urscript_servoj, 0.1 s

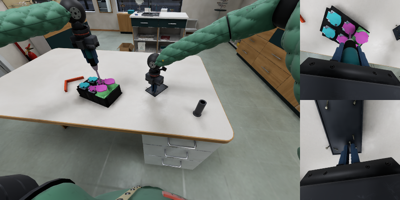R joints 113 15 -126 102 -72 57 104, 723 53 24, 0 0 -100, -49 -87 0, 7. L joints 108 67 -95 115 101 -97 48, 671 388 244, 0 0 -100, 0 -100 0, 36. Torso joints 524. Base. Camera 143 14 525, 69 8 -72, 12 -99 0
servoj([1.9674, 0.2611, -2.2077, 1.7860, -1.2567, 0.9973, 1.8179]) # right
rq_move(238) # right
servoj([1.8882, 1.1739, -1.6598, 2.0071, 1.7550, -1.7012, 0.8350]) # left
rq_move(172) # left
set_torso([0.524])
set_base([0.000, 0.000, 0.0000])

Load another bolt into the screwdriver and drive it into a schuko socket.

servoj([1.9622, 0.2597, -2.2107, 1.7845, -1.2613, 0.9933, 1.8199]) # right
rq_move(235) # right
servoj([1.8773, 1.1772, -1.6616, 2.0128, 1.7464, -1.6920, 0.8366]) # left
rq_move(186) # left
set_base([0.000, 0.000, 0.0001])
